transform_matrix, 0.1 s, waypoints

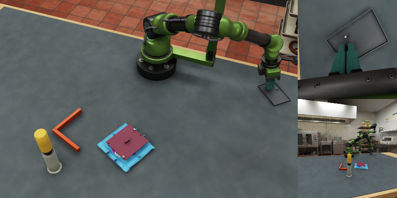R -35 468 25, -7 22 -97, 94 33 1, 6. Camera 990 333 993, -61 -23 -76, -35 94 0
matrix: -0.321 0.945 -0.071 -0.035 0.918 0.328 0.221 0.468 0.232 0.006 -0.973 0.025; gripper: 0.006

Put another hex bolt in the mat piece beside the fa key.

matrix: -0.126 0.992 0.033 -0.007 0.974 0.117 0.193 0.448 0.187 0.056 -0.981 0.041; gripper: 0.005
